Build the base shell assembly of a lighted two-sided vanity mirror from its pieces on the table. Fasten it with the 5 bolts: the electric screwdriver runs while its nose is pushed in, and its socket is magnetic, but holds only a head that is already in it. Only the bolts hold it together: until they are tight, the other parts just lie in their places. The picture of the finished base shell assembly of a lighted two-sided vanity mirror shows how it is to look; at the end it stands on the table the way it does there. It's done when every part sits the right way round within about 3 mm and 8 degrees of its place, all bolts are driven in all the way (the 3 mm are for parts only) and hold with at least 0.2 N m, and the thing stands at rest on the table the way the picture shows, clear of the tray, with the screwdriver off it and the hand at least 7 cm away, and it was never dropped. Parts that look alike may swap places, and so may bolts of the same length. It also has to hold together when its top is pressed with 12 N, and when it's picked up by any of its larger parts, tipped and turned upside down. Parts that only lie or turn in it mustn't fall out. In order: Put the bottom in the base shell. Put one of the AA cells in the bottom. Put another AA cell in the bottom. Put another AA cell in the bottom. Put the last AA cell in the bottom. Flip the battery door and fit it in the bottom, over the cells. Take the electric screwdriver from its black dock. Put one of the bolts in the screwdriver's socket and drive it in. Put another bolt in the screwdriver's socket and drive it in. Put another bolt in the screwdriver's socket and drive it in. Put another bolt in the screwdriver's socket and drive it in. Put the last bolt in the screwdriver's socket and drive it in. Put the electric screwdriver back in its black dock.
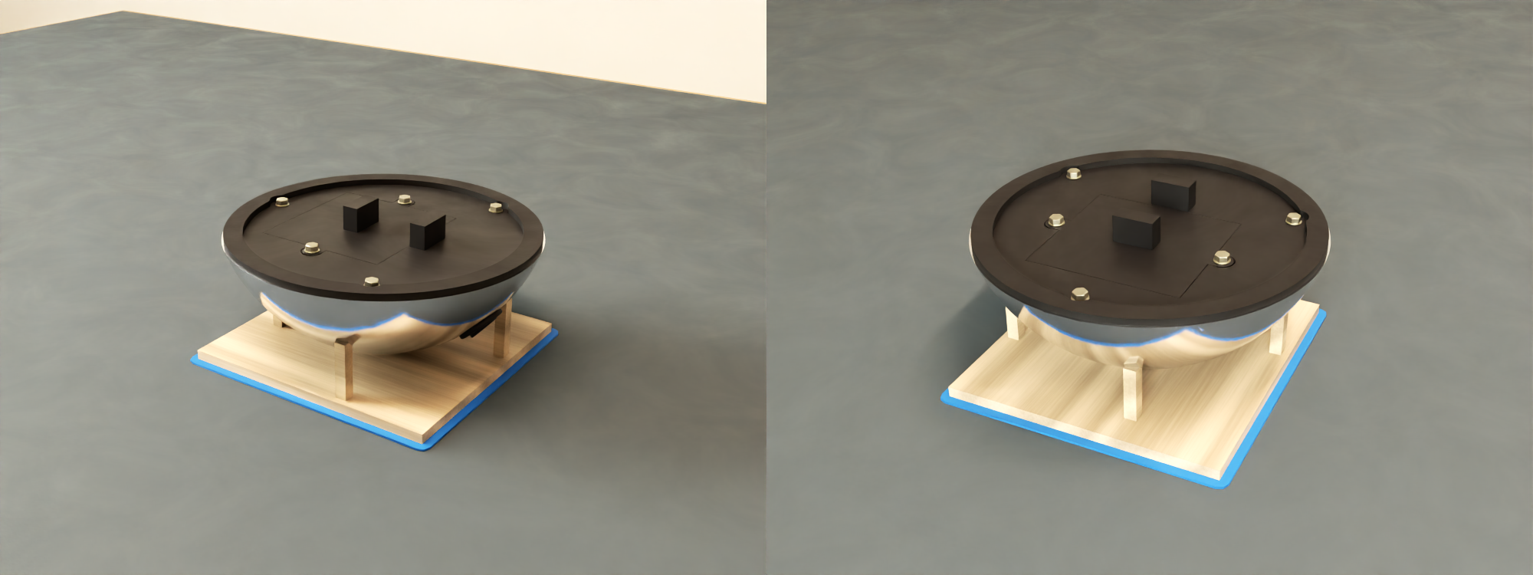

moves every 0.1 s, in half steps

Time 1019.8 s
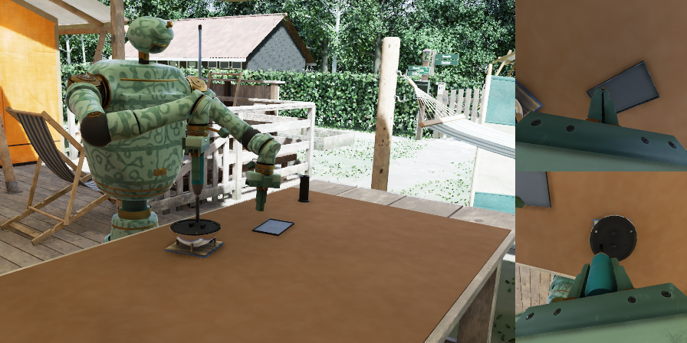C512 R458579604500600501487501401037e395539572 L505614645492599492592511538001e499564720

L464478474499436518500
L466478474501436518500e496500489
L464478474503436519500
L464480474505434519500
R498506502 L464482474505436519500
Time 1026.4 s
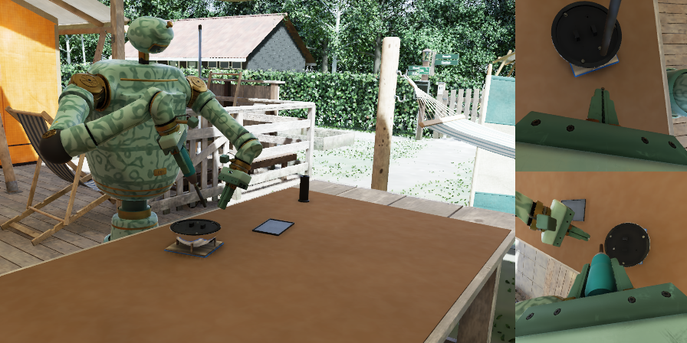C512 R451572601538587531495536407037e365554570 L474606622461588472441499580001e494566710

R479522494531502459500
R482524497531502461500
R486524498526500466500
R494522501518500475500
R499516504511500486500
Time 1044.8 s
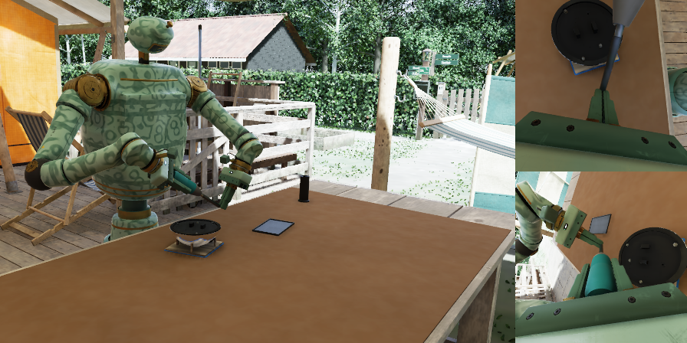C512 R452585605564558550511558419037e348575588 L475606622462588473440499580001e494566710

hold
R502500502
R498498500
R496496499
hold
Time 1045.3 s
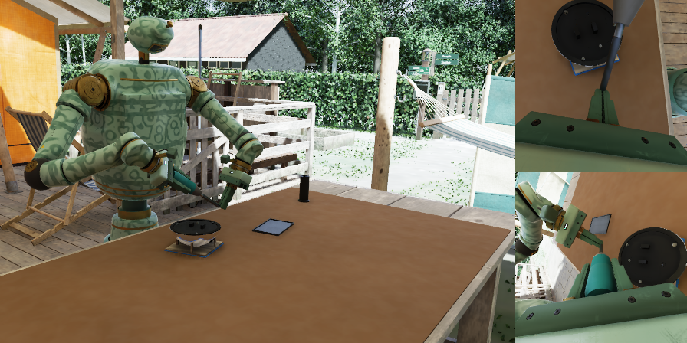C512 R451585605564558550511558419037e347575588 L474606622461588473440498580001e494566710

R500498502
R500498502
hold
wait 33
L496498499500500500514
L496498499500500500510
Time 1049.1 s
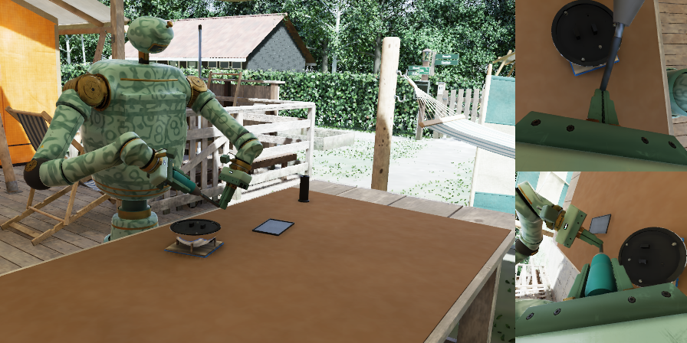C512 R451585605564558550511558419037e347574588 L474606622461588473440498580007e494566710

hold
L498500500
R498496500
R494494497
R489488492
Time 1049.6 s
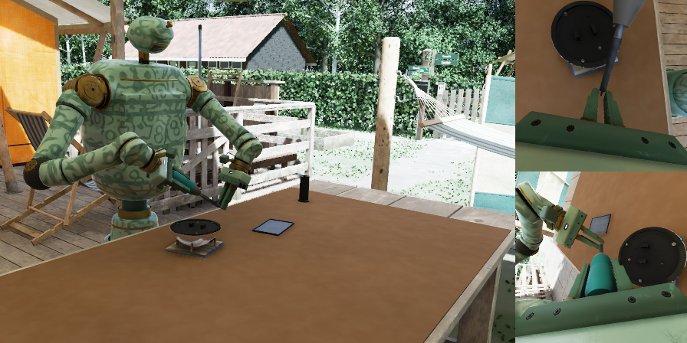C512 R451584605564558550511558419037e347574588 L474606622461588473440498580011e494566710

R485480483497500504500 L500496502
R482472477492500511500 L504494503
R484466473484500522500 L509486508
R490462472477500531500 L514478514
R499464467469500537500e561432439 L528468529503500496500
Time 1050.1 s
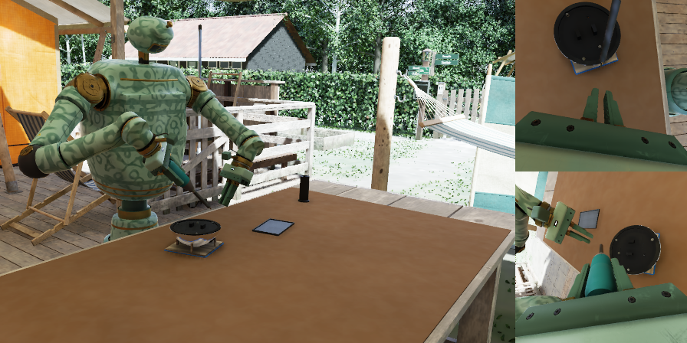C512 R447577598552575541501547412037e349563577 L476603624461588473440499580011e495565711

R505466468467500541500 L541466543505500493500
R509470469467500541500 L553468559508500489500
R511472471467500541500 L559470571511500486500
R512480474469500541500 L564472578513500484500
R514488476469500541500 L566474580515500484500
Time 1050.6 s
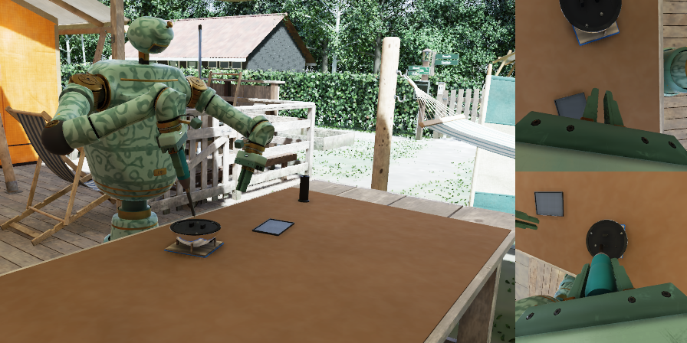C512 R449572590518597515488517402037e371545567 L491595640472594480440499580011e504557723

R515496480472500536500 L568478580515500484500
R513502484477498527500 L568480580513500484500
R508506491485498516500 L567484582513502484500e513472555
R501506496492500509500 L565488584515502484500
R500502500 L565490586515500482500
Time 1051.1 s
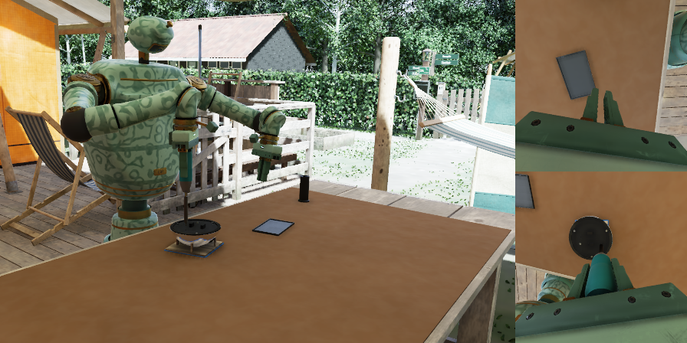C512 R451573587500600500487500401037e384535567 L508591661486599491440499580011e509548737

L565490584513500482500
L564492580513500484500
L557496570512500486500
L544498554510500489500
L527498535507500493500
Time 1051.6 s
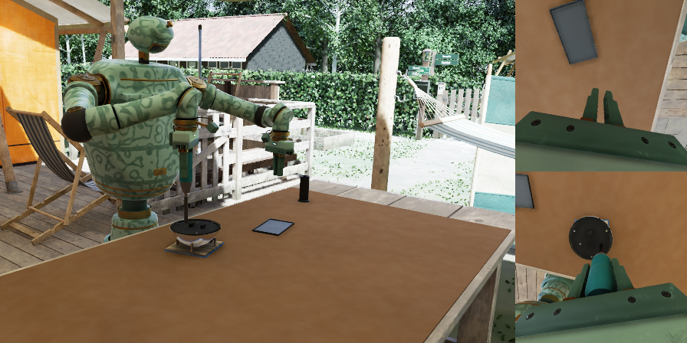C512 R451573587500600501487501401037e384535567 L523590678498600501440499580011e510543750

L512498516
hold
hold
hold
hold
hold
hold
hold
L500500502
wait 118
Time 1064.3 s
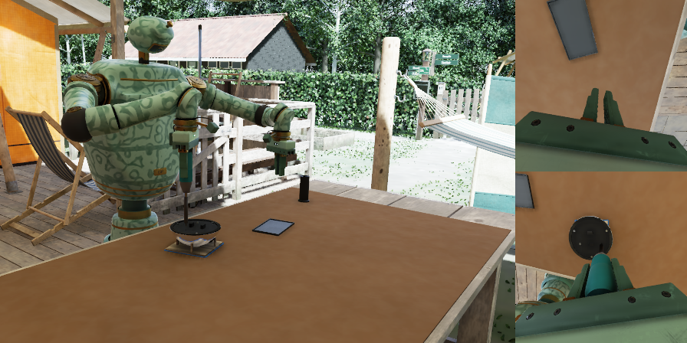C512 R451573587500600501487501401037e384535567 L524590680499600502440498580011e510542751

hold
hold
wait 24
R498498502
hold
R498500500
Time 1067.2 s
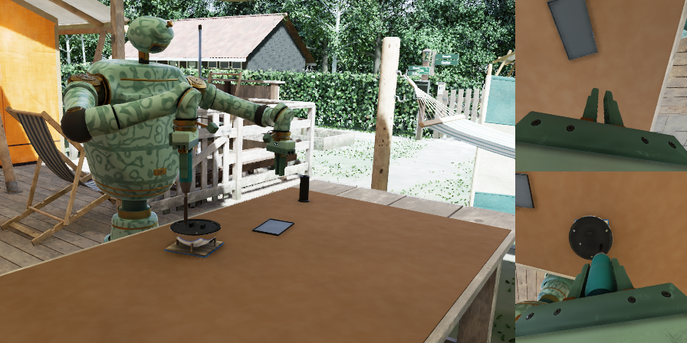C512 R451574587500600501487501401037e384536567 L524590680499600502440498580011e510542751

R498502500
R498504500
R498504500
R498504500
R500504500e502512502
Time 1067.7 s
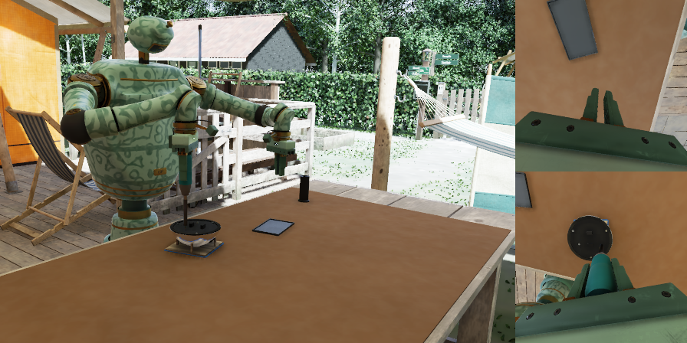C512 R451576586500600501487501401037e383537567 L524590680499600502440498580011e510542751

R500502502
R500504502
R498502502
R498504502
R498502500
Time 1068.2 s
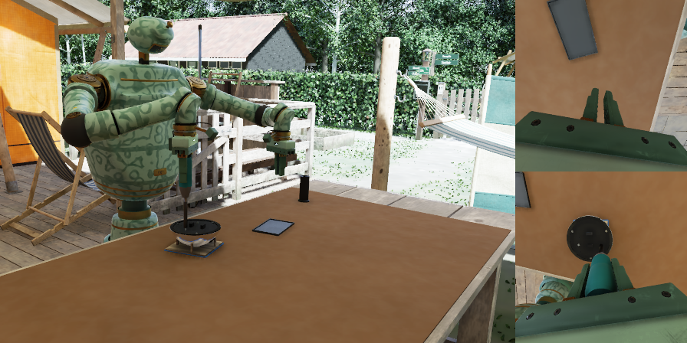C512 R451577586500600500487500401037e383539568 L524590680499600502440498580011e510542751

R500504500
R500502500
hold
R498500502
hold
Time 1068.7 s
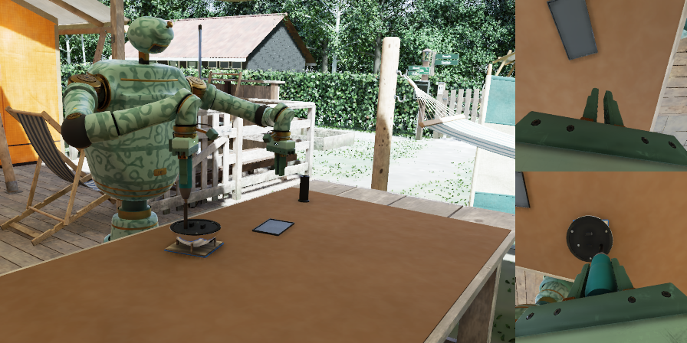C512 R451578586500600500487500401037e383540568 L524590680499600502440498580011e510542751

hold
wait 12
R500502500
R498506500
R498508500
R498510500
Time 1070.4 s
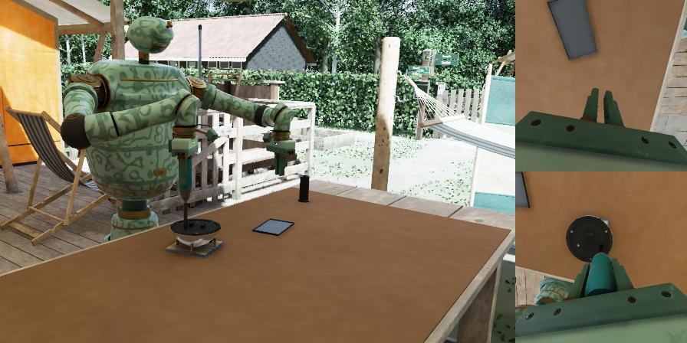C512 R451579586500600501487501401037e383540568 L524590680499600502440498580011e510542751

hold
hold
R500506500
hold
hold
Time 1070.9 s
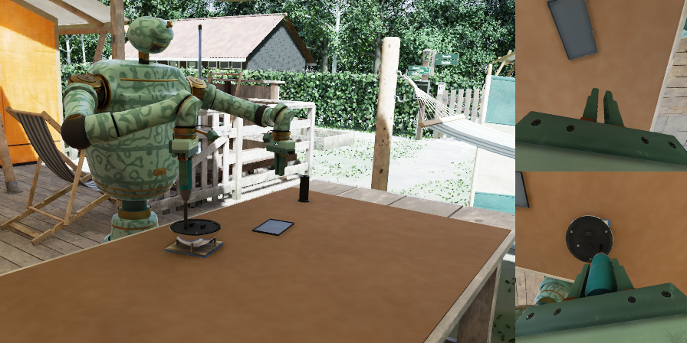C512 R451579586500600501487501401037e383540568 L524590680499600502440498580011e510542751

hold
hold
hold
hold
hold
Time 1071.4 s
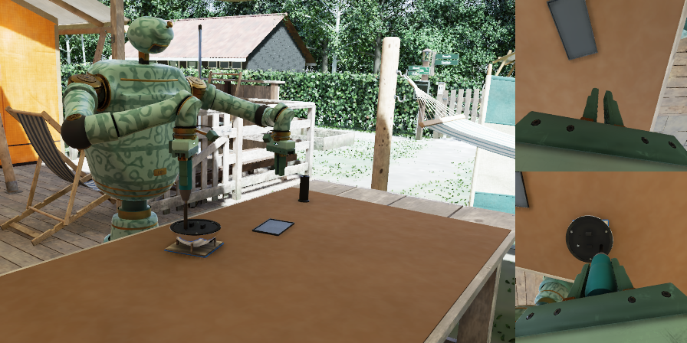C512 R451579586500600501487501401037e383540568 L524590680499600502440498580011e510542751

hold
hold
hold
hold
hold
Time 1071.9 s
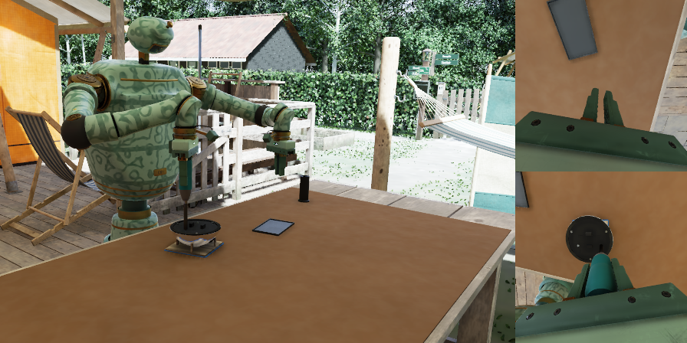C512 R451579586500600501487501401037e383540568 L524590680499600502440498580011e510542751

hold
R500506500
hold
hold
hold
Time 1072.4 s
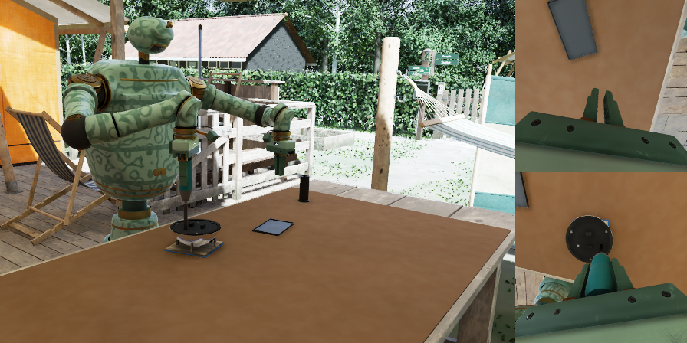C512 R451579586500600501487501401037e383541568 L524590680499600502440498580011e510542751

hold
R500504502
hold
hold
R498506502
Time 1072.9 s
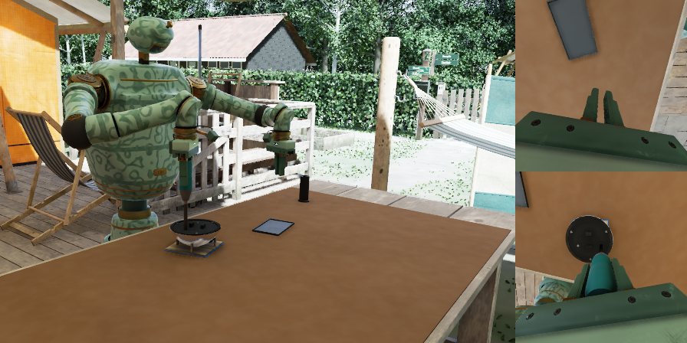C512 R451579586500600500487500401037e383540568 L524590680499600502440498580011e510542751

hold
hold
hold
hold
hold
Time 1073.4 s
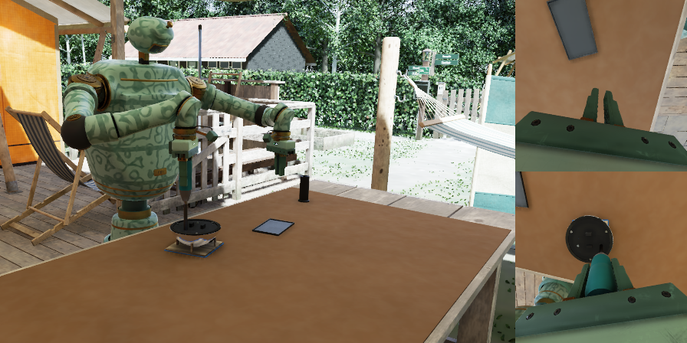C512 R451580586500600500487500401037e383541568 L524590680499600502440498580011e510542751

hold
hold
hold
hold
hold
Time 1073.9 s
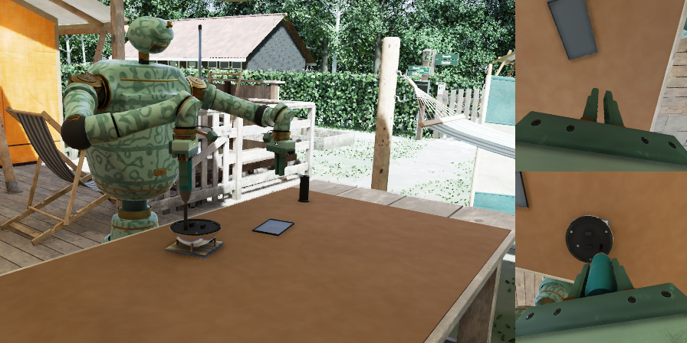C512 R451580586500600500487500401037e383541568 L524590680499600502440498580011e510542751

hold
R500504500
hold
hold
hold
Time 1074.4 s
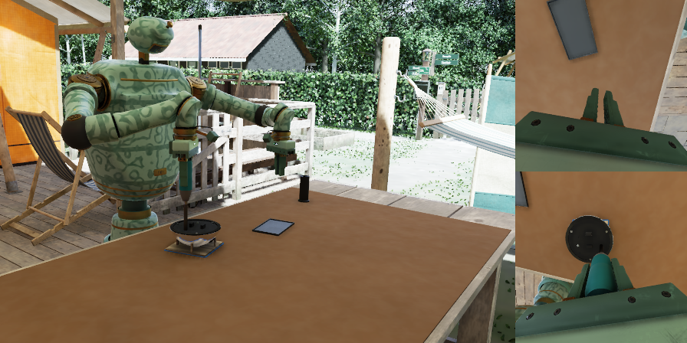C512 R451580586500600500487500401037e383541568 L524590680499600502440498580011e510542751

hold
R498506500
hold
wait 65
R500502500
R500498500
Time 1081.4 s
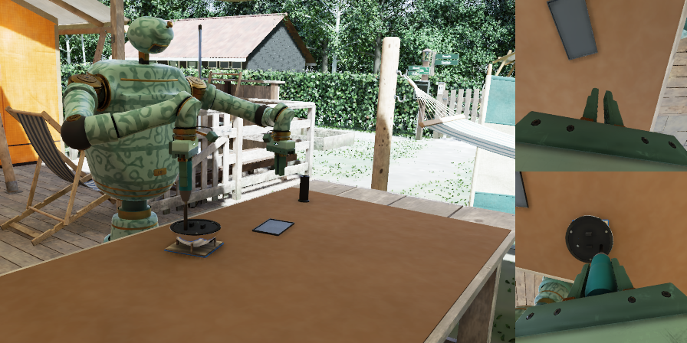C512 R451580586500600501487501401037e383541568 L524590680499600502440498580011e510542751

R500488500
R498478500
R498466500
R498460502
R500466502
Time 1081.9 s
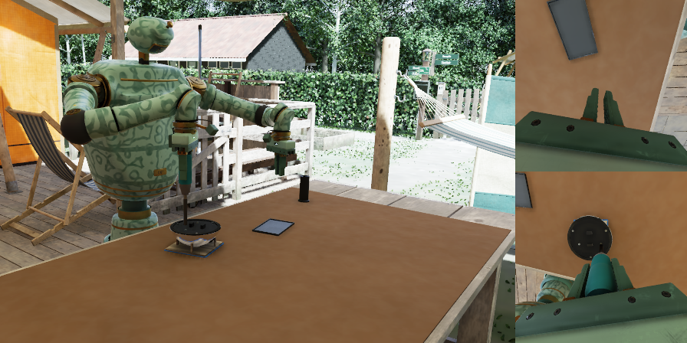C512 R451574586500600501487501401037e383536567 L524590680499600502440498580011e510542751

R500474500
R500484500
hold
hold
hold
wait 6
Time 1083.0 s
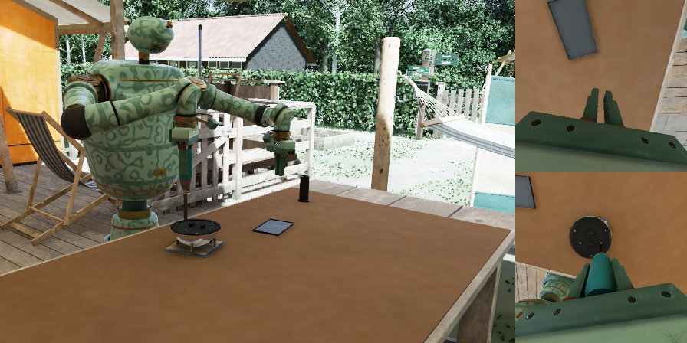C512 R451571586500600501487501401037e384534566 L524590680499600502440498580011e510542751

B500504500
B500511500
B500518500
B500525500
B500532500
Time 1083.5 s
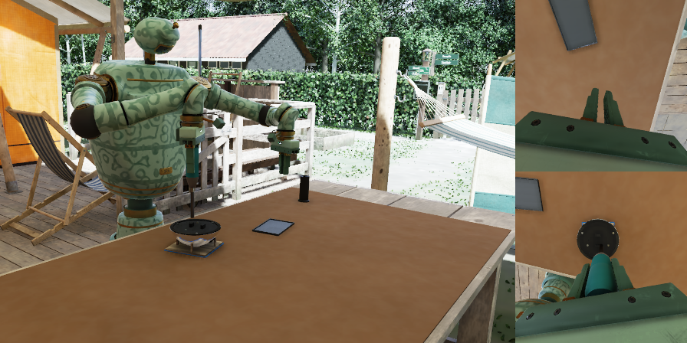C512 R456571593500600501487501401037e388534572 L529590686499600502440498580011e514542756

B500539500
B500545500
B500550500
B500554500
B500558500
